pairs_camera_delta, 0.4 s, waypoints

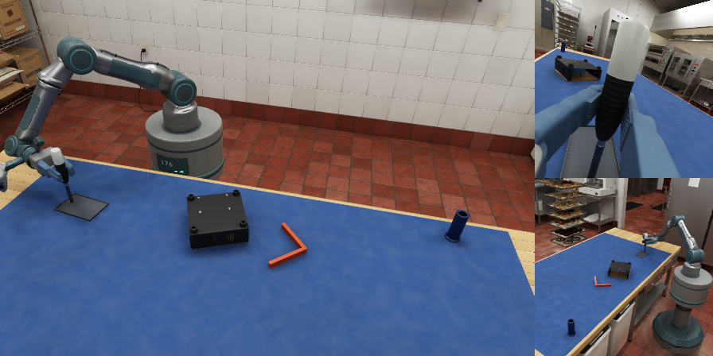R -662 -6 1233, 80 41 -44, -60 46 -65, 26. Base. Camera 884, 3 -81 -59

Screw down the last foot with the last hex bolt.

position x=-10 y=-1 z=+1 rotation rx=+0.1 ry=-6.4 rz=-4.5 grip=-26 | base forward=+0 left=-1 turn_left=+0.0
